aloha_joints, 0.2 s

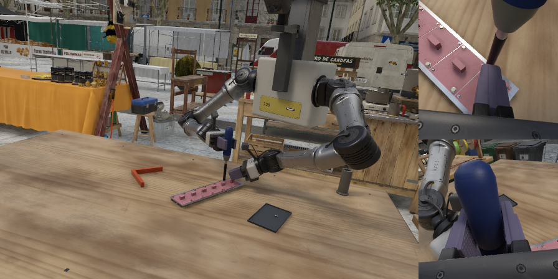R joints 29 41 -58 124 -88 13 -45, 398 -8 171, 27 96 2, 96 -27 -1, 31. L joints 72 35 -123 126 -22 -44 -86, 379 12 45, 49 -72 -48, -83 -56 0, 0. Torso joints 290. Base. Camera 1240 689 501, -69 -66 -28, -71 70 9
[1.262, 0.606, -2.146, 2.202, -0.380, -0.768, -1.503, 0.00, 0.498, 0.719, -1.013, 2.163, -1.534, 0.220, -0.778, 0.33, 0.290, 0.000, 0.000, 0.000]

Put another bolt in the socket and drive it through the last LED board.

[1.260, 0.604, -2.149, 2.200, -0.376, -0.771, -1.504, 0.00, 0.502, 0.715, -1.017, 2.158, -1.545, 0.221, -0.771, 0.00, 0.290, 0.000, 0.000, 0.000]
